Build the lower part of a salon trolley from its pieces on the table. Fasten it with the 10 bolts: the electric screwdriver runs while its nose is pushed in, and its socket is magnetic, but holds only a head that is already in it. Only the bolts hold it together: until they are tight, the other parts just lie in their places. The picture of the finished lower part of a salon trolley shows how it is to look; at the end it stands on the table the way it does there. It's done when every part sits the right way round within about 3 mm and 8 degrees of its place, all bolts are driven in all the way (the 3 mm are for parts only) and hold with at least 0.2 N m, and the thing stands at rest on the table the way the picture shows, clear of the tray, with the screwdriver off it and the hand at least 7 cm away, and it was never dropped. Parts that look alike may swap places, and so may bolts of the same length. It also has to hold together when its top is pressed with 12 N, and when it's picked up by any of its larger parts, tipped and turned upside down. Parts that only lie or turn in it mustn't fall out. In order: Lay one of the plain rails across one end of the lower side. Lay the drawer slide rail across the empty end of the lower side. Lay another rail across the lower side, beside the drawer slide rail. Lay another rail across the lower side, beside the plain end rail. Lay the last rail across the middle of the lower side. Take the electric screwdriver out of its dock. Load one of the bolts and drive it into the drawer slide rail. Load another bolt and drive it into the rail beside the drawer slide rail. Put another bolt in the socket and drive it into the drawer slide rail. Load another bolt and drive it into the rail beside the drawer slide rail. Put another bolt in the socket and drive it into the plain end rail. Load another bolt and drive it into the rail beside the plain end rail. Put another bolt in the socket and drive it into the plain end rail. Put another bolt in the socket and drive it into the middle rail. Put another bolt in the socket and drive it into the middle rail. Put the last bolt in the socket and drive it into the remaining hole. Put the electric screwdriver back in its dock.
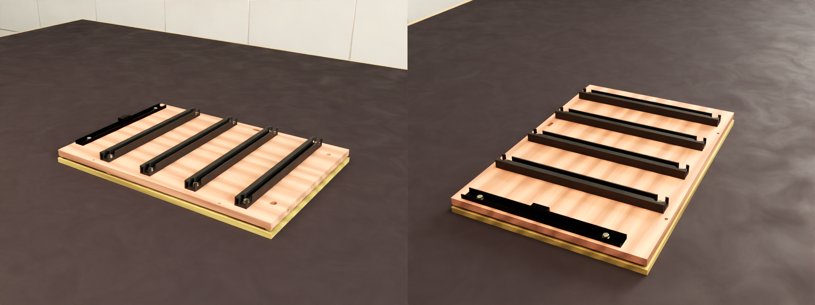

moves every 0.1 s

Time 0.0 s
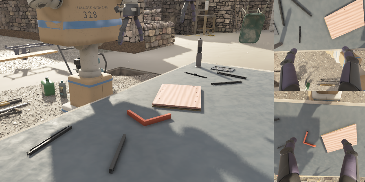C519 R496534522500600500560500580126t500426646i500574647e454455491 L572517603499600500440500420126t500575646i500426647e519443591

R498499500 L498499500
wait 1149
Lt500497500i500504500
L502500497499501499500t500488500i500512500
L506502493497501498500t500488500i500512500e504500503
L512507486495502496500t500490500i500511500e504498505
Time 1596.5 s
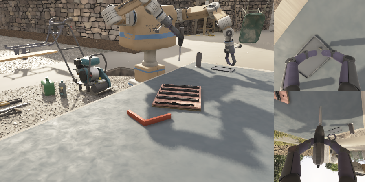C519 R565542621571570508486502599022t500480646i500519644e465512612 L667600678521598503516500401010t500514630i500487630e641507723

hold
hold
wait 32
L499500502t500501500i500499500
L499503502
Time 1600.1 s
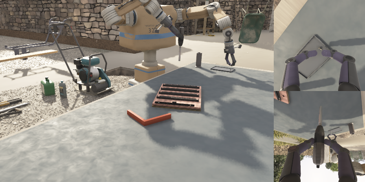C519 R565542621571570508486502599022t500480646i500519644e465512612 L666600678521598503515499401011t500514630i500487630e641507723

L499508502e499513497
Re503502500 L500512501500501501500
L500514502
L499513502
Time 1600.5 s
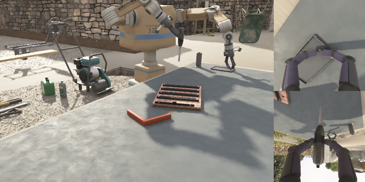C519 R565542621571570508486502599022t500480646i500519644e466513612 L667606678520598503514500401012t500514630i500486630e642512723

L499506500
L498505501
L499503501
hold
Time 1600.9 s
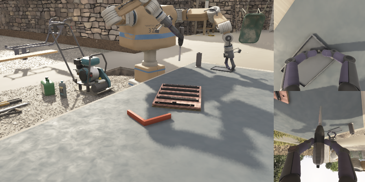C519 R565542621571570508486502599022t500480646i500519644e466512612 L666608677520598503514500401012t500514630i500486630e642514722

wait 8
L500499502
L500500502
hold
L499501502
hold
L499500502t500500501
Li500499501
Lt500501501
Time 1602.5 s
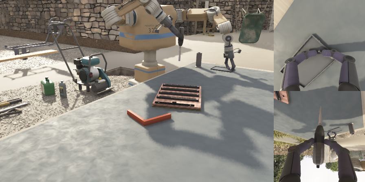C519 R565542621571570508486502599022t500480646i500519644e466512612 L666608677520598502514499401011t500514629i500486630e642514722

Lt500501501
Lt500496501i500504501
hold
Lt500496500i500505500
L500500502t500497500i500505500
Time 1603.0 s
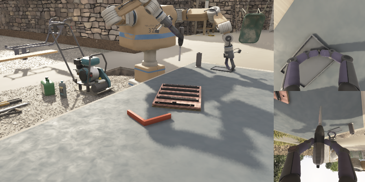C519 R565542621571570508486502599022t500480646i500519644e466512612 L666608677520598502514500401002t500510630i500491630e642514722

Lt500497500i500505500
Lt500500501i500502501
Lt500500499i500502499
Lt500497498i500505497e498507497
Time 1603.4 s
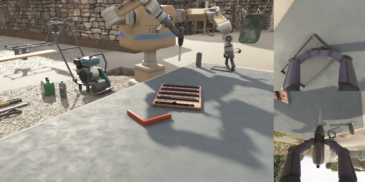C519 R565542621571570508486502599022t500480646i500519644e466512612 L667608677520598503514500401000t500508629i500494630e642514722

Lt500496498i500506496
Li500506497
hold
hold
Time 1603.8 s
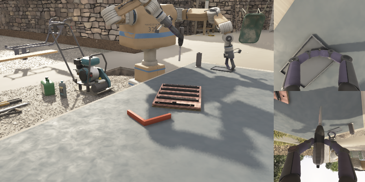C519 R565542621571570508486502599022t500480646i500519644e465512612 L667608677520598503514500401000t500508629i500494630e642515722

hold
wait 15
R499496501 L499498502
R499492501 L499497502
R501487501 L500492502
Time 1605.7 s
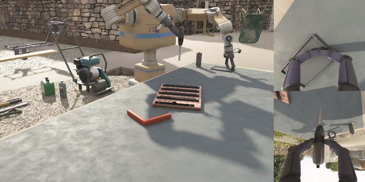C519 R565542621571570508486502599022t500480646i500519644e465511612 L666608678520598503514500401000t500508629i500494630e642515723

R503482502e506486501 L500484502
R506478502 L497477500498497500500
R508474503e511480502 L493474498495490502500
R513472503e514475503 L489474495490481504500
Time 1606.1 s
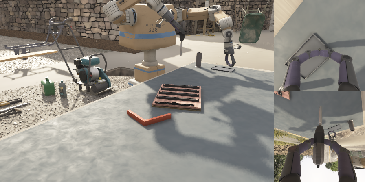C519 R567533621571570509486502599022t500480646i500519644e468504612 L665600677519598500521496402000t500508629i500494630e644510725

R518473503 L486478492485473507500e511490517
R522472502 L484480490483467510500
R525471502e527476507 L483482489482464512500e513497521
R525472502 L482484489483464514500
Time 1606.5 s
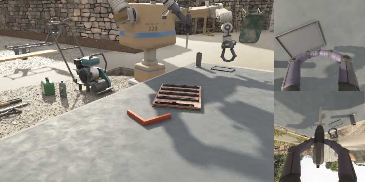C519 R577522621571570509485502599022t500480646i500519644e477494614 L659592671511598484562481424000t500508629i500494630e649507734

R525472503 L480484488484466516500
R526472504 L479485487485465519500
R526474504 L479488488486466520500
R525475503 L479488487487466522500
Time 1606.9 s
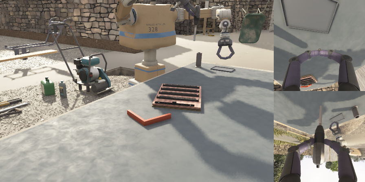C519 R588511622571570509485502599022t500480646i500519644e489485620 L650586665500594465594489469000t500508629i500494630e654511743

R522478502e524479518 L480489487488467523500
R518481502 L480490487489469525500
R515483502e517483517 L478490485490469527500
R511487502 L479490484491470528500
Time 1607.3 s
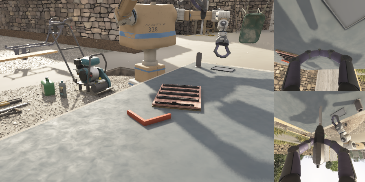C519 R597504623571570509485502599022t500480646i500519644e498477627 L641582658489584447596522515000t500508629i500494630e656518749

R507489501 L479489484492472529500
R503492501 L478489485493473531500
L478489485493474533500
R499498500 L479490485494476533500
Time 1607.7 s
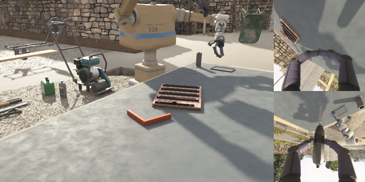C519 R599501623571570509486502599022t500480646i500519644e501474630 L633577651478571432564562545000t500508629i500494630e656527752

L479490485496477534500
L479490485497479536500
L478490486497480538500
L478489486498483538500
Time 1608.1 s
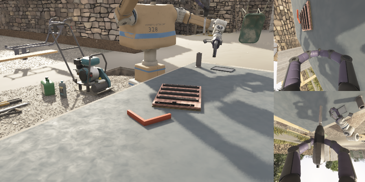C519 R600501623571570509486502599022t500480646i500519644e501474630 L624573644470553421508584554000t500508629i500494630e654538754

L478489486498485538500
L479489484499486539500
L480490484500488539500
L480490483501490540500
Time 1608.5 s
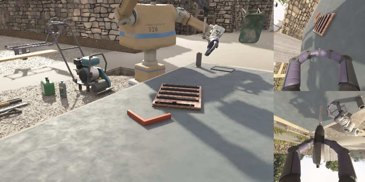C519 R600501623571570509486502599022t500480646i500519644e501474630 L616568637462533414452573549000t500508629i500494630e649549753

L478490483502492541500e481525489
L478490483502494541500
L478490483503496541500
L480491484503498537500
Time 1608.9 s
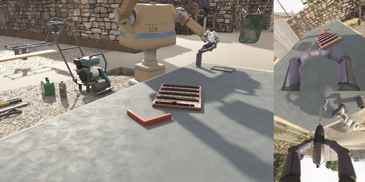C519 R600501623571570508486502599022t500480646i500519644e501474630 L607564629456512411416529545000t500508629i500494630e641560748

L482492484502499531500
L486493484501500521500
L488494485501500510500
L492495490
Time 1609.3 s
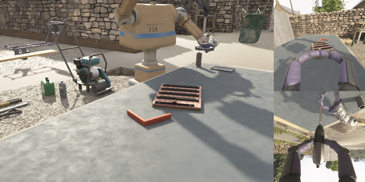C519 R599501623571570509486502599022t500480646i500519644e501474630 L601562623454500411411500546000t500508629i500494630e633565742

L496497496
hold
hold
hold
hold
hold
hold
hold
hold
hold
hold
hold
hold
Ri500456471
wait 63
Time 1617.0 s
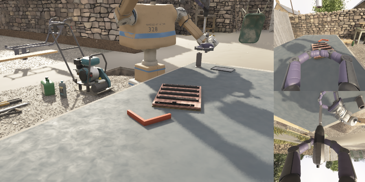C519 R599501623571570509486502599022t500480646i500519644e501474630 L600561621455500411411500545000t500508629i500494630e632564740

R498502501500501500500 L499499501499498500500
R498510501500505500500 L499498501499495500500
R497520501500509499500 L498498501500493500500
R497530502500513498500 L498498502500492500500
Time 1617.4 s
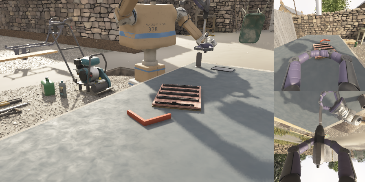C519 R599506623572570504493503600022t500480646i500519644e499477627 L600561621460500408408500540000t500508629i500494630e631567742

R498533502500512497500 L498498502500491500500
R499527501500507498500 L499498501500491500500
R499517501 L499499501500493500500e495505502
R499507501
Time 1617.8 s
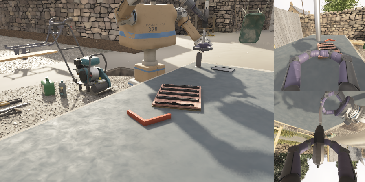C519 R599518622573568495505503600022t500480646i500519644e496485621 L600561621471500404404500529000t500508629i500494630e628570744

hold
hold
hold
hold
hold
hold
hold
hold
hold
hold
hold
hold
hold
hold
hold
hold
hold
hold
hold
hold
hold
hold
hold
hold
hold
hold
hold
hold
hold
hold
hold
Rt500533483
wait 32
L500496501
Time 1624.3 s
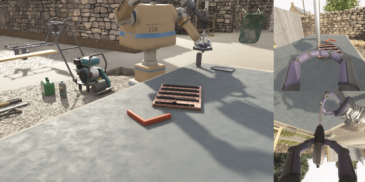C519 R599518622573568495504503600022t500480646i500519644e496486621 L600561621472500404404500528000t500508629i500494630e628570744

L500493501
L500491501
L499491501
L499491501
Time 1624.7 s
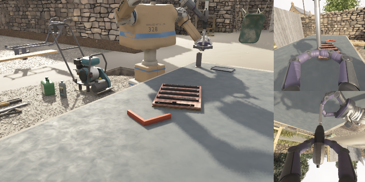C519 R599518622573568495504503600022t500480646i500519644e496486621 L600559621472500404404500528000t500508629i500494630e629569743

L500493501
L500495502
L500496502
hold
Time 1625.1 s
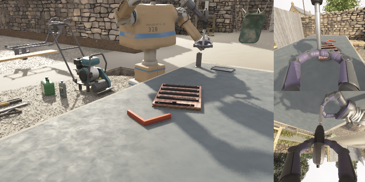C519 R599518622573568495504503600022t500480646i500519644e496486621 L600557621472500404404500528000t500508629i500494630e629569743

hold
hold
R499499502
hold
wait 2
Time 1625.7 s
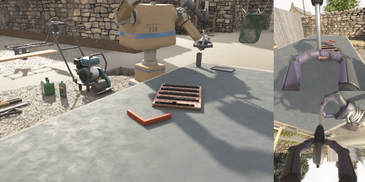C519 R599518622573568495504503600022t500480646i500519644e496486621 L600557621472500404404500528000t500508629i500494630e629569743

hold
hold
hold
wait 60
L499498501
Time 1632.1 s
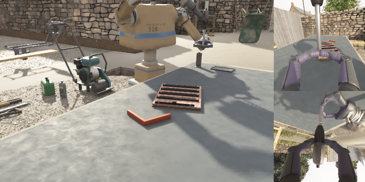C519 R599518622573568495504503600022t500480646i500519644e496486621 L600557621472500404404500528000t500508629i500494630e629569743

L499496501
hold
R499498501 L500496502
hold
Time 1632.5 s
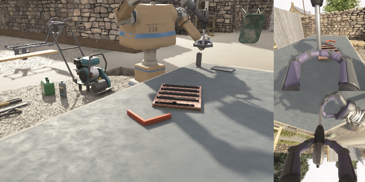C519 R599518622573568495504503600022t500480646i500519644e496486621 L600557621472500404404500528000t500508629i500494630e629569743

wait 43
L499499501t500498499i500504498
Lt500499500i500501500
Lt500502500i500498500
Lt500504500i500496500
Lt500507500i500492500
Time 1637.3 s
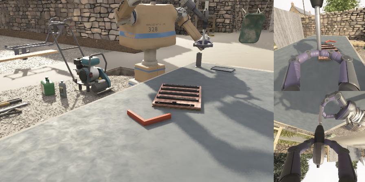C519 R599518622573568495504503600022t500480646i500519644e496486621 L600556621472500404404500528000t500509630i500494630e629569743

L500501503t500505500
L500503505
L501504509
R498497500 L502503511t500499500i500501500
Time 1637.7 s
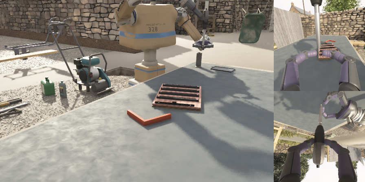C519 R599518622573568495504503600022t500480646i500519644e496486621 L601558623472500404404500528011t500514630i500486630e629570745

R495496498 L503501511i500501500
R490496493500501500500 L504499512
R481500485 L504500514
R474507477500502500500 L506500517
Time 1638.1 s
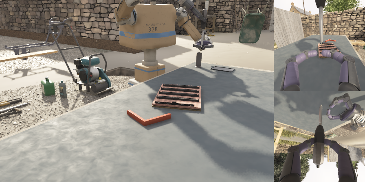C519 R595518619573568495505502600022t500480646i500519644e492486619 L603559628472500404404500528010t500513630i500487630e631571750

R468513472500502500500 L508501520
R464517468500503500500 L512502524
R461518466500503499500 L516503528e512496528
R460518465500503500500 L519503531
